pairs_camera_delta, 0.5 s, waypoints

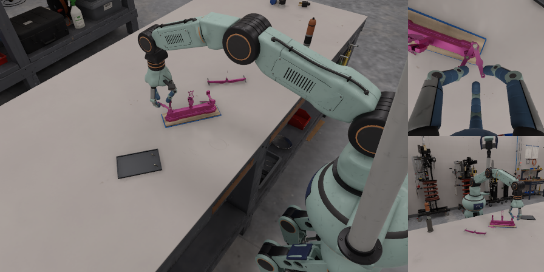R -162 -136 1163, 0 69 72, -99 9 -9, 32, tips 0 -24 147, 21 12 147, -20 12 146. Base. Camera 836, -1 -69 -73

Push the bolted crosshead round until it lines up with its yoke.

position x=+1 y=-1 z=+1 grip=-4 index index_x=-5 index_y=-4 index_z=-2 middle middle_x=-1 middle_y=+0 middle_z=+0 | base forward=+0 left=+0 turn_left=+0.0
